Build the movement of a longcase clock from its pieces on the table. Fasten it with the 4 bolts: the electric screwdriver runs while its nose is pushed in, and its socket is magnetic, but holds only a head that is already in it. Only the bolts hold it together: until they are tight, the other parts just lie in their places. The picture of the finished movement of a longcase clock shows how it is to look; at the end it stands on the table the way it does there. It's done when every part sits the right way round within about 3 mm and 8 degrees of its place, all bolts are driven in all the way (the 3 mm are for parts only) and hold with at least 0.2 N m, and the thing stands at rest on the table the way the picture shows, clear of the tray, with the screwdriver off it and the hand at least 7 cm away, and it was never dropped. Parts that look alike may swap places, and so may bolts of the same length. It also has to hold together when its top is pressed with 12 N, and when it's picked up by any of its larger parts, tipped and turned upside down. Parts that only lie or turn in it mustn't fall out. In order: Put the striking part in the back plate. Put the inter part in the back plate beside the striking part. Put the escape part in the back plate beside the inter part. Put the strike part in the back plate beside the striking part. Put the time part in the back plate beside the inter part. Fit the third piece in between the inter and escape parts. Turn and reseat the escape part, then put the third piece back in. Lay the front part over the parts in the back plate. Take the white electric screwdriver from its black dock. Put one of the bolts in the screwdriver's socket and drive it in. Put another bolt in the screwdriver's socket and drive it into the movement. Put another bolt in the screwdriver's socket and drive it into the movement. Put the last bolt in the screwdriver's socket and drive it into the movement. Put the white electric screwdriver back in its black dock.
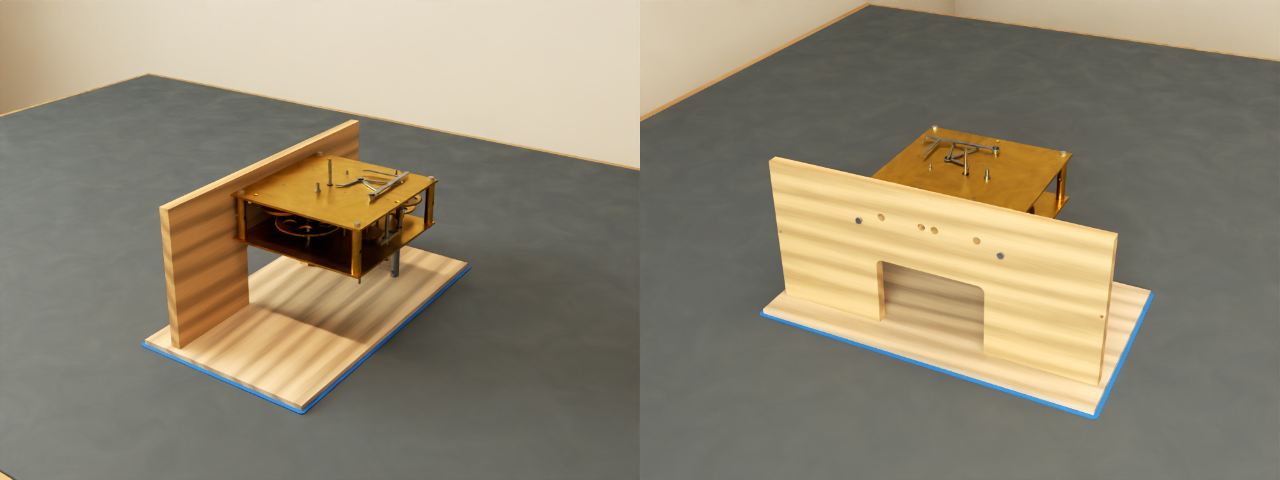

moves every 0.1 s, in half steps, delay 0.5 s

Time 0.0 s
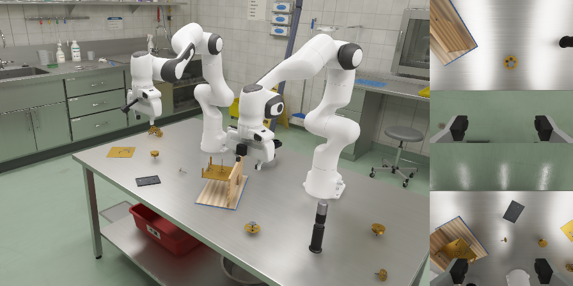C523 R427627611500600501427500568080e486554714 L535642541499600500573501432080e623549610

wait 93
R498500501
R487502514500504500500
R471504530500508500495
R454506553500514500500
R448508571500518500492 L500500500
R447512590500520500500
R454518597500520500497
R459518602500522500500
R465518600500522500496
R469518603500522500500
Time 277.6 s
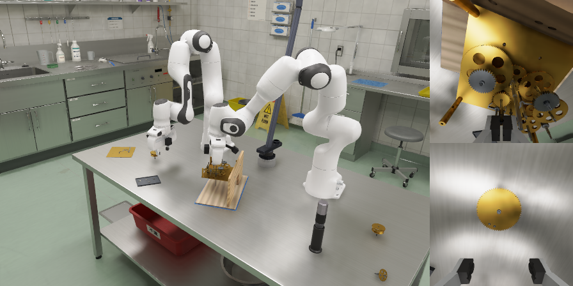C523 R434699689501600500554499584066e476553730 L504681621492600504509505400003e598561595

L500502500503500501500
hold
L500502500
hold
hold
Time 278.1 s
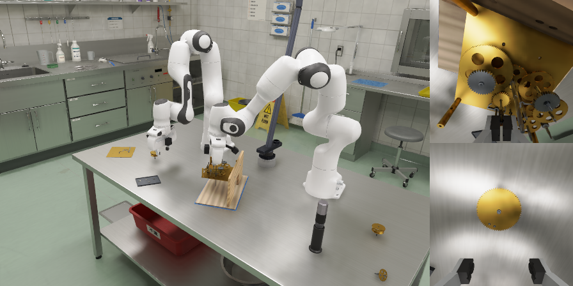C523 R434699689501600500554499584066e476553730 L504681621492600502509502400003e598561596

hold
hold
Le496486558
hold
hold
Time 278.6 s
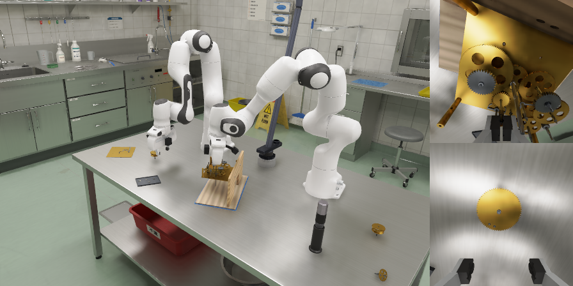C523 R434699689501600500554499584066e476553730 L504682621492600503509504400003e598561595

R500500500
hold
hold
hold
hold
hold
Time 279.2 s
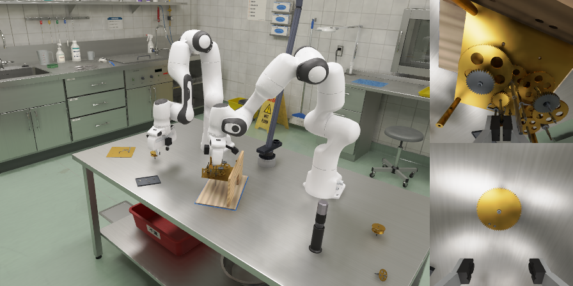C523 R434699689501600500554499584066e476553730 L504682620492600503509504400003e597559602

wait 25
L498502501500500496500
L497500499499500489500
L496500500498500488500
L497500502497500490500
L498500501497500495500
hold
L500500500
hold
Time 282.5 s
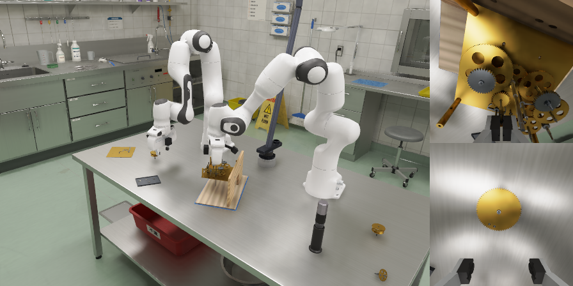C523 R434699689501600500554499584066e476553730 L504682620495600502509503400003e597559602

hold
hold
Le499498510
hold
hold
hold
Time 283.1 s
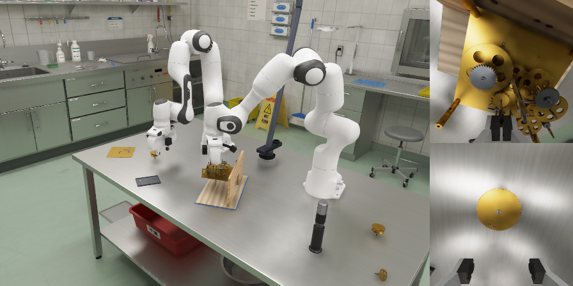C523 R434699689501600500554499584066e476553730 L503682621500600501509501400003e595560602

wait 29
L500500500500500500515
L500500500500500500506
hold
hold
hold
hold
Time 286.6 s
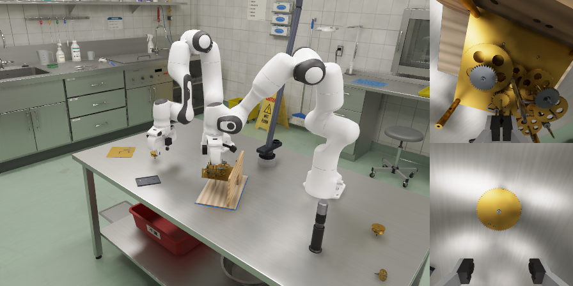C523 R434699689501600500554499584066e476553730 L504682621500600501509501400003e595560603

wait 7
L500498500
L500490500
L500478500
L500466500
L500460500
L498460501
L500470500501500497540
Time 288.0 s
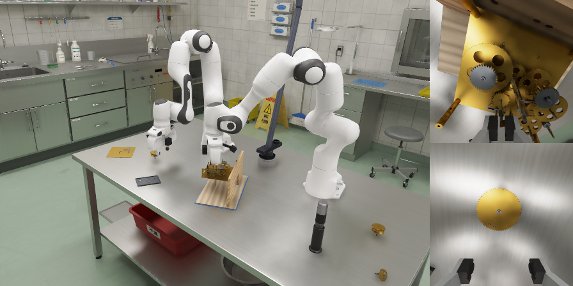C523 R434699689501600500554499584066e476553730 L504681621500600501509501400008e595560603

L500484500501500497540
L500496500500500500540
L500500500500500500538
hold
hold
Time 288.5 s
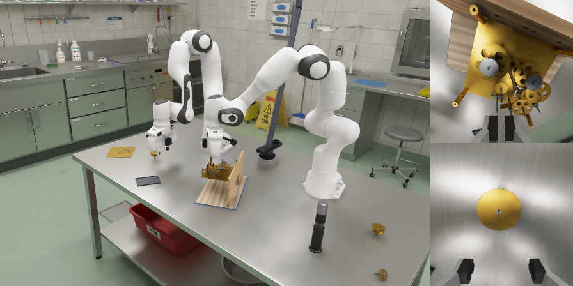C523 R434699689501600500554499584066e476553730 L503672621500600501509501400008e601556607

hold
hold
hold
hold
hold
